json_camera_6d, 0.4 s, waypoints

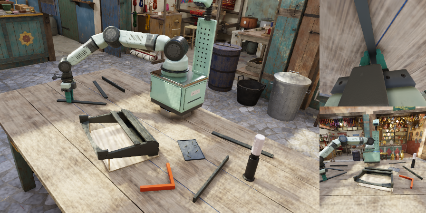R -561 -44 1519, -5 88 46, -8 46 -88, 23. Camera 713, 5 -88 -47
{"arm": {"position": [-0.561, -0.044, 1.519], "rotation": [0.996, 0.080, -0.045, -0.077, 0.460, -0.884], "gripper": 0.023}}

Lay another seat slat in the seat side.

{"arm": {"position": [-0.490, -0.098, 1.391], "rotation": [0.967, 0.156, -0.200, -0.249, 0.443, -0.861], "gripper": 0.010}}
